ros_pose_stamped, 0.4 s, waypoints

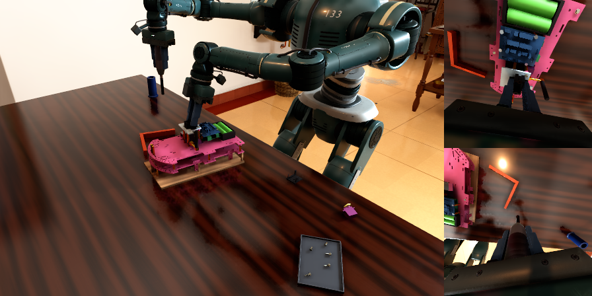R 446 -402 254, 1 0 -100, 34 -94 0, 31. L 502 -124 157, 27 -4 -96, 14 99 0, 18. Base. Camera 1024 696 634, -53 -68 -51, -79 62 0
right_pose: {position: {x: 0.4460, y: -0.4020, z: 0.2541}, orientation: {x: -0.985, y: -0.174, z: -0.003, w: 0.001}}
right_gripper: {position: 0.0314}
left_pose: {position: {x: 0.5021, y: -0.1238, z: 0.1574}, orientation: {x: 0.071, y: 0.988, z: -0.009, w: 0.136}}
left_gripper: {position: 0.0183}
base: {forward: 0.0000, left: 0.0000, turn_left: 0.000}

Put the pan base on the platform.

right_pose: {position: {x: 0.4459, y: -0.4025, z: 0.2540}, orientation: {x: -0.985, y: -0.174, z: -0.003, w: 0.001}}
right_gripper: {position: 0.0002}
left_pose: {position: {x: 0.5011, y: -0.1240, z: 0.1557}, orientation: {x: 0.071, y: 0.989, z: -0.010, w: 0.132}}
left_gripper: {position: 0.0003}
base: {forward: 0.0000, left: -0.0001, turn_left: 0.000}
